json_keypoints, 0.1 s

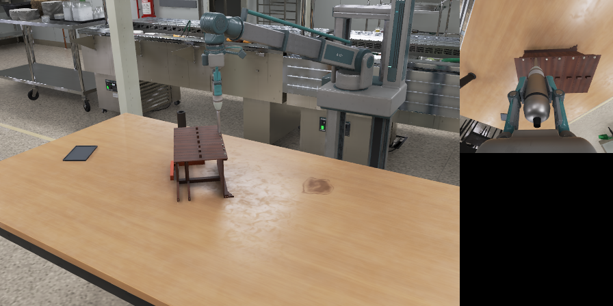R 856 -212 317, 0 2 -100, 77 64 1, 34. Base. Camera 2148 689 763, -76 -51 -40, -54 84 -3
{"arm": {"points": [856.6, -214.0, 437.4, 835.5, -229.2, 317.2, 877.2, -194.9, 317.7]}, "base": [0.0, 0.0, 0.000]}

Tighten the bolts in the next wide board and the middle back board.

{"arm": {"points": [857.7, -214.1, 431.8, 849.3, -218.0, 311.8, 864.7, -205.3, 312.0]}}
